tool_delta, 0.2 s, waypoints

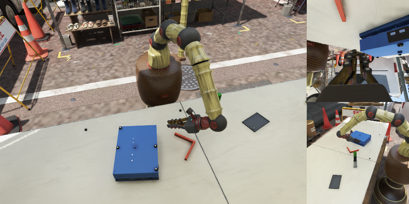R 67 828 657, -72 55 42, -51 0 -86, 6. Base. Camera 961, -3 70 71, 100 4 0

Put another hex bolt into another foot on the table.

R438540569500507500499 B500500500
